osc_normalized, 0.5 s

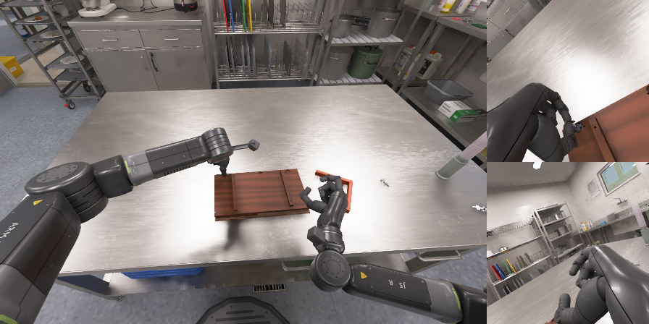R 416 -222 151, 93 26 -25, 34 -84 42, 19, tips 17 24 106, 17 71 107, 6 43 74, -10 40 66, -22 39 59. L 557 35 53, -10 1 -100, -99 -11 9, 0, tips 18 -38 106, 20 -52 108, 6 -45 63, -10 -43 56, -22 -42 51. Base. Camera 100 -6 602, 67 -4 -74, -6 -100 0

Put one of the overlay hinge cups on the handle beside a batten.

[0.000, 0.000, 0.000, 0.000, 0.000, 0.000, 0.61, 0.000, 0.000, 0.000, 0.000, 0.000, 0.000, 0.000, 0.000, 0.000, 0.000, 0.000, 0.000, 0.000, 0.000, 0.000, 0.004, -0.009, -0.037, 0.026, 0.001, 0.092, 1.00, 0.000, 0.000, 0.000, 0.000, 0.000, 0.000, 0.000, 0.000, 0.000, 0.000, 0.000, 0.000, 0.000, 0.000, 0.000, 0.000, 0.000, 0.000]
